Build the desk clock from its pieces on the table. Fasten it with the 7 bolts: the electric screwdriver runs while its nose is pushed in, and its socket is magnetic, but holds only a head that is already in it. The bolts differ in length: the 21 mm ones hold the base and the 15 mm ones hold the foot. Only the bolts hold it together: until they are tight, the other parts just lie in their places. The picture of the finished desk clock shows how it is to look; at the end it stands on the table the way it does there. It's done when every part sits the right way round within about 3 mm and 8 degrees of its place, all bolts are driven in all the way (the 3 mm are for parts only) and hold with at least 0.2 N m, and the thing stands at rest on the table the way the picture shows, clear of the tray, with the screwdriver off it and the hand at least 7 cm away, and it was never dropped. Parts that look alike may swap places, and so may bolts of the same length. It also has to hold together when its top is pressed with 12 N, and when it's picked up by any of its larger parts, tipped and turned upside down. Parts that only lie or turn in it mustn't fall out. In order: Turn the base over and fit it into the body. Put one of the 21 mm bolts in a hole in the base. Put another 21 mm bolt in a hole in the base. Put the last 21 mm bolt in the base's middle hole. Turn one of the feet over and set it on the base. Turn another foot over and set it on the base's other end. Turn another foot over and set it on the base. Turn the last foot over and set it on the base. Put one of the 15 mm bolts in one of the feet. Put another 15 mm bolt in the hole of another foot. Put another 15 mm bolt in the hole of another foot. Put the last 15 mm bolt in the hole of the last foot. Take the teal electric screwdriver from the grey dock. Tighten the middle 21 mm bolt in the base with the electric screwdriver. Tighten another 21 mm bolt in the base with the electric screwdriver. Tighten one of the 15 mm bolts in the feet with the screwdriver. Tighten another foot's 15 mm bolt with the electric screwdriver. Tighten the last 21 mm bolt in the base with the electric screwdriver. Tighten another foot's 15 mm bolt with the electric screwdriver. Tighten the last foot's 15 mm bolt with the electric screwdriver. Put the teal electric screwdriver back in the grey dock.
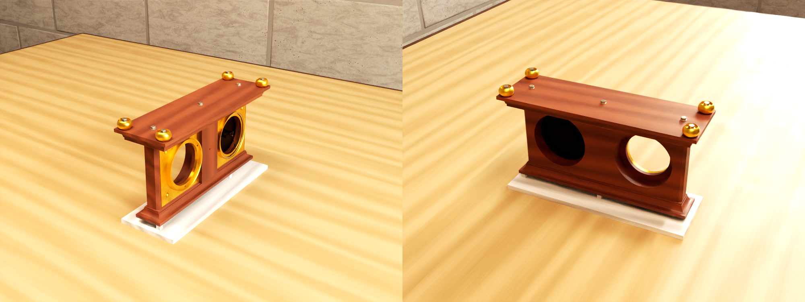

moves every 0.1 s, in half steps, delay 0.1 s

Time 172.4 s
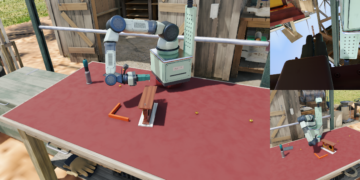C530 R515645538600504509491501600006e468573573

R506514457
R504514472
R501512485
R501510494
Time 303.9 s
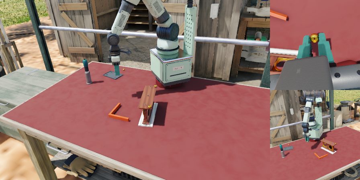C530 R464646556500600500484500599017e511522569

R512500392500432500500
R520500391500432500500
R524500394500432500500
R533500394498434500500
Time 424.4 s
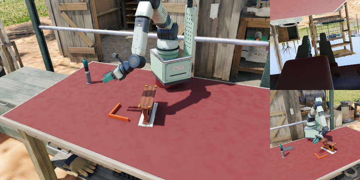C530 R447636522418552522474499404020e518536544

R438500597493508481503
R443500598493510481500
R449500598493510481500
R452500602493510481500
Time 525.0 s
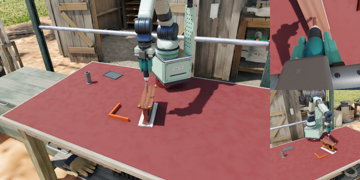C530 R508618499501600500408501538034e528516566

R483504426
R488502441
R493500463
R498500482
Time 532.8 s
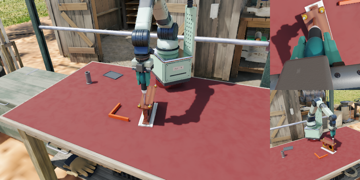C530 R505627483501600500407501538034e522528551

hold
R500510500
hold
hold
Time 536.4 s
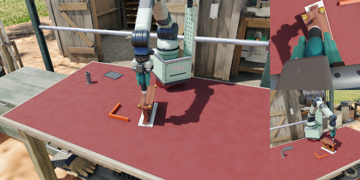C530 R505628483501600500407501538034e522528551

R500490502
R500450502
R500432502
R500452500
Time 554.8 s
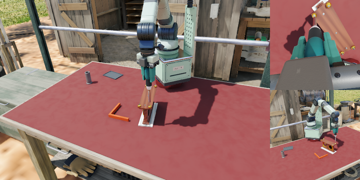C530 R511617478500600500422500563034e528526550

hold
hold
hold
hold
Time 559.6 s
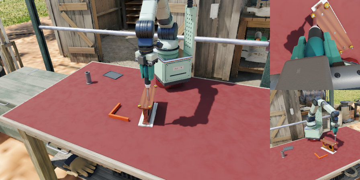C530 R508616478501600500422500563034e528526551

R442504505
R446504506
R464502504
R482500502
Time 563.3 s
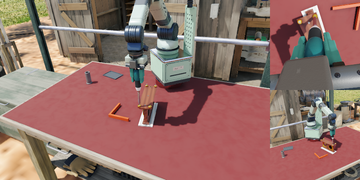C530 R497621481500600500407500537034e520529551

hold
R500500500
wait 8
R500500500
R502504500
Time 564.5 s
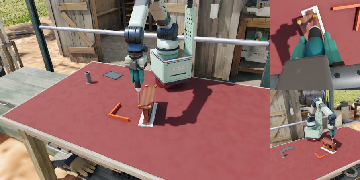C530 R497622481501600500407500537034e520529551

R502508500
R500504500
hold
hold
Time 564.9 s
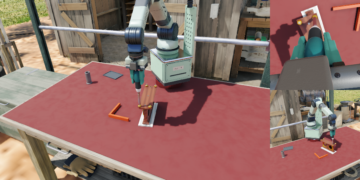C530 R497623481501600500407500536034e520529551

hold
hold
hold
hold
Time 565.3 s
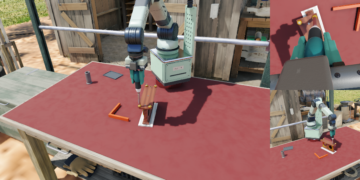C530 R497623481501600500407500537034e520529551

hold
hold
R500502500
R498504499
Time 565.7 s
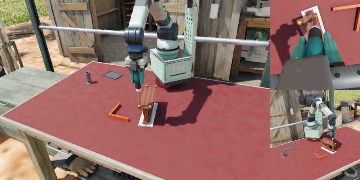C530 R497623481501600500407500537034e520529551

R498506499
R498508500
R500508500
R500508500
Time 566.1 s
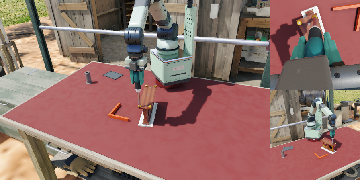C530 R497623481501600500407501537034e519530551

R500508500
R500510500
hold
hold
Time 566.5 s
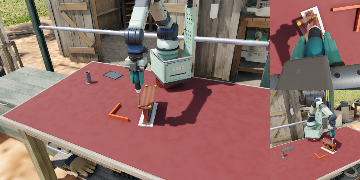C530 R497624480500600500407500536034e519530550

R500508502
R500510502
hold
hold
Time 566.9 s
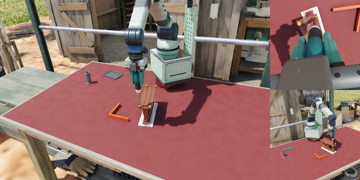C530 R497624480500600500407500536034e519530550

R500510500
hold
hold
hold
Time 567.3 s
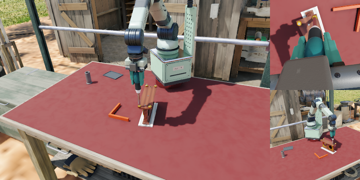C530 R497624480501600500407500536034e519530550

R500510502
hold
hold
hold
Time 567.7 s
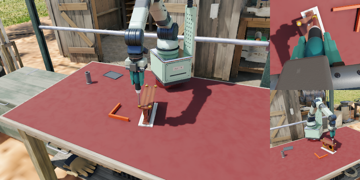C530 R497625480500600500407500536034e519530550

R500510500
hold
hold
R500510502
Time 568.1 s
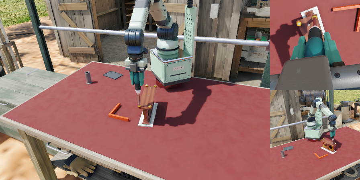C530 R497625480501600500407500536034e519530550

hold
hold
hold
hold
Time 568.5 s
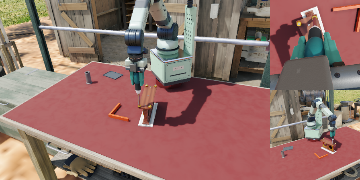C530 R497625480500600500407500536034e519530550

R500510500
hold
hold
R500510502
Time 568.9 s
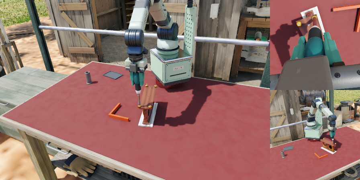C530 R497625480501600500407500536034e519530550

hold
hold
hold
hold
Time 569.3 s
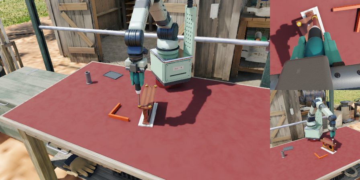C530 R497625480500600500407500536034e519530550

hold
R500510500
hold
hold
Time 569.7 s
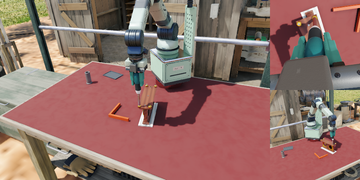C530 R497625480501600500407500536034e519530550

R500510502
hold
hold
hold
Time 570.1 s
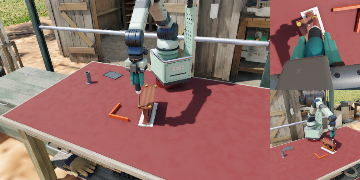C530 R497626480500600500407500536034e519530550

hold
R500510500500500500500
R500510500500502500490
R500510500500500500490
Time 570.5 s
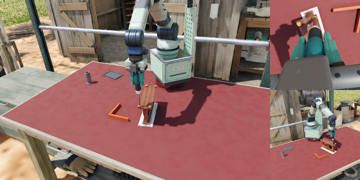C530 R497626480500600500407500536034e519530550

R500510502500500500490
hold
hold
hold
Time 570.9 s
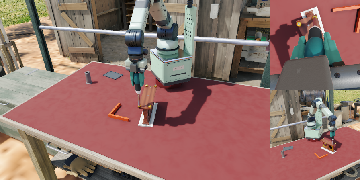C530 R497626480500600500407500536034e519530550

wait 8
R500506500
R500472500
R498436500
R498440500
R500470500
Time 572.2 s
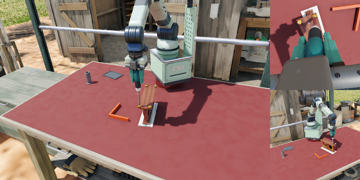C530 R497620480500600500407500536034e520528552

hold
hold
hold
hold
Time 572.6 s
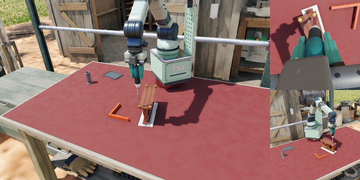C530 R497616481500600500407500536034e520527553

hold
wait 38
R500498502
R503500514
R509500529
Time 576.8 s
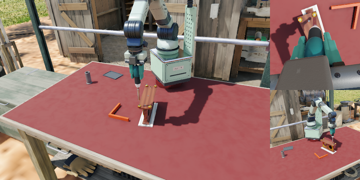C530 R497616481500600500407500536034e520527553

R518502551
R527502572
R534504591
R539504606
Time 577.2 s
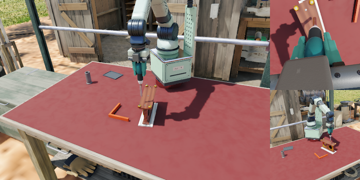C530 R501617493500600500407500536034e523521560

R542504609
R542502607
R537502596
R532504583
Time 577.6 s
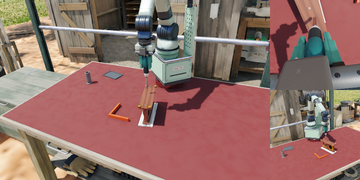C530 R510618516500600500407500536034e531511575

R522502560
R515500540
R508500519
hold
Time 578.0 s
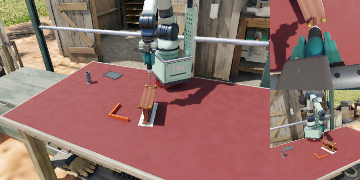C530 R515619527500600500407500536034e537507585

hold
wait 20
R500500500
R500506502
R501512506
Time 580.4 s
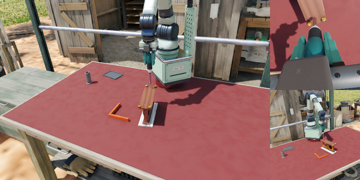C530 R515619527500600500407500536034e537507585

R502516508
R501518506
R501514504
R500508502
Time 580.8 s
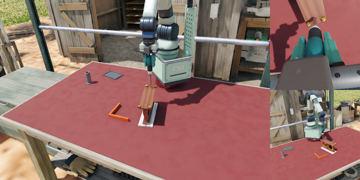C530 R515623528500600500407500536034e536508584

hold
R500500500
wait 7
R500502500
R500504500
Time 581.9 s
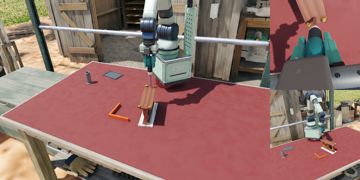C530 R515624529500600500407500536034e536508583

R500506500
R500506500
R500506500
R500508500
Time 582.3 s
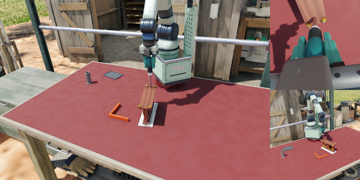C530 R515625528500600500407500536034e535508582

hold
hold
R500506502
hold
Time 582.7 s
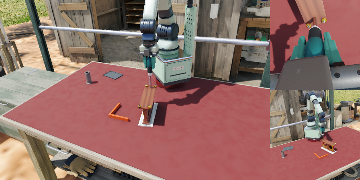C530 R515625528500600500407500536034e535508582

hold
R500506502
R502508501
hold
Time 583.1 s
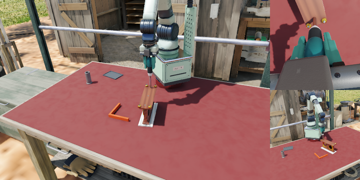C530 R515626529500600500407500536034e535508582

hold
R500506500
hold
R500508502
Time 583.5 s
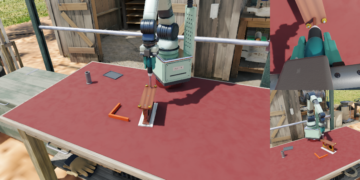C530 R515626528500600500407500536034e535508582

hold
hold
hold
hold
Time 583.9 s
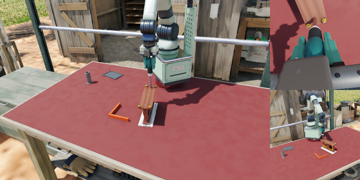C530 R515626529500600500407500536034e535508581

R500508500
hold
hold
hold
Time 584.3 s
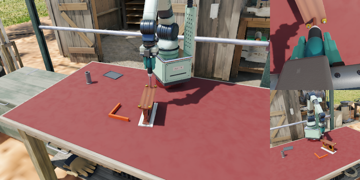C530 R515626528500600500407500536034e534509581

hold
R500508502
hold
hold
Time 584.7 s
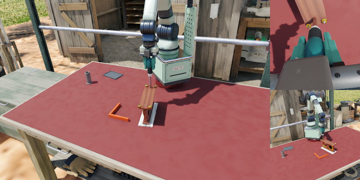C530 R515627528500600500407500536034e534509581

hold
hold
R500508500
hold
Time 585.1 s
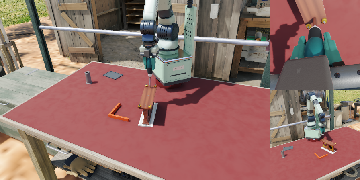C530 R515627529500600500407500536034e534509581

hold
hold
R502508501
hold
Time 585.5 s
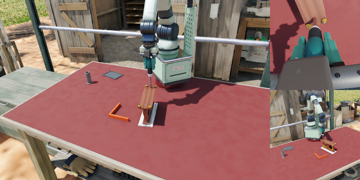C530 R515627528500600500407500536034e534509581

hold
hold
hold
hold
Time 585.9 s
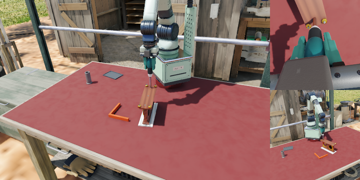C530 R515627528500600500407500536034e534509581

R500508500
hold
hold
hold
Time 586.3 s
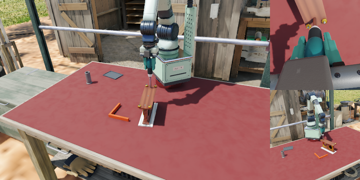C530 R515627528500600500407500536034e534509581

hold
R500508502
hold
hold
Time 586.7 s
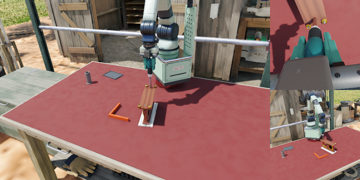C530 R515627529500600500407500536034e534509581

hold
hold
hold
hold
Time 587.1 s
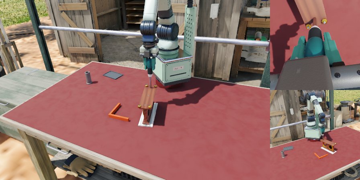C530 R515627529500600500407500536034e534509581

R500508500
hold
hold
hold
